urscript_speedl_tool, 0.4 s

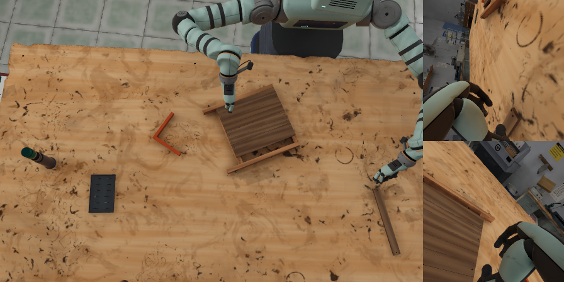R 76 1326 490, 0 100 1, -4 1 -100, 20, tips 13 17 91, 14 62 91, 6 37 62. L 665 1409 207, 13 87 -48, 95 4 32, 22, tips 14 -15 91, 14 -63 91, 5 -36 63. Base. Camera 1466, 1 97 25, 100 -1 0

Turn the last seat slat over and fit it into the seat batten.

speedl(in_tool([0.001, 0.000, 0.000, 0.00, 0.00, 0.00]), a=5) # right
rq_move(191) # right
set_thumb([0.000, 0.000, 0.000]) # right
set_index([0.000, 0.000, 0.000]) # right
set_middle([0.000, 0.000, 0.000]) # right
speedl(in_tool([-0.020, 0.036, 0.036, 0.07, -0.06, 0.26]), a=5) # left
rq_move(186) # left
set_thumb([0.000, 0.000, 0.000]) # left
set_index([0.000, 0.000, 0.000]) # left
set_middle([0.000, 0.000, 0.000]) # left
set_base([0.000, 0.000, 0.000])
